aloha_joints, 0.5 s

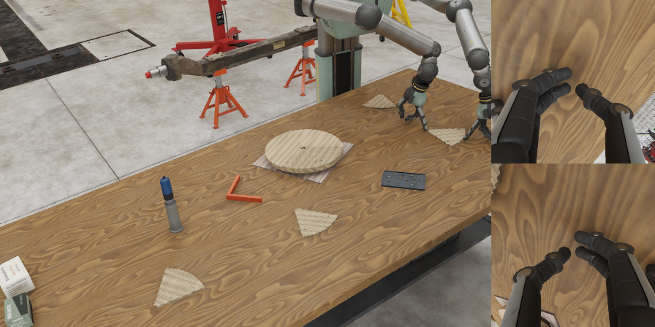R joints 93 -15 -129 66 -68 31 136, 454 40 793, -27 -18 -94, 78 53 -33, 5, tips 0 -12 145, 23 11 146, 0 11 147, -23 102 129. L joints 85 10 -125 39 -57 7 -17, 747 242 791, 24 17 -96, 79 54 29, 5, tips 0 12 145, 23 -11 146, 0 -11 147, -23 -100 132. Torso joints 726. Base. Camera 2063 -1030 1801, -83 18 -53, 28 95 -11
[1.490, 0.166, -2.173, 0.685, -0.991, 0.119, -0.295, 0.04, 0.000, 0.012, 0.145, 0.023, -0.011, 0.146, 0.000, -0.011, 0.147, -0.023, -0.100, 0.132, 1.615, -0.270, -2.243, 1.155, -1.184, 0.545, 2.376, 0.04, 0.000, -0.012, 0.145, 0.023, 0.011, 0.146, 0.000, 0.011, 0.147, -0.023, 0.102, 0.129, 0.726, 0.000, 0.000, 0.000]

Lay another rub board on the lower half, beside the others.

[1.503, 0.190, -2.157, 0.755, -0.999, 0.083, -0.269, 0.04, 0.000, 0.013, 0.145, 0.023, -0.011, 0.146, 0.000, -0.011, 0.146, -0.023, -0.102, 0.129, 1.612, -0.296, -2.258, 1.103, -1.190, 0.572, 2.352, 0.04, 0.000, -0.012, 0.145, 0.023, 0.011, 0.146, 0.000, 0.011, 0.146, -0.023, 0.101, 0.130, 0.726, 0.000, 0.000, 0.000]
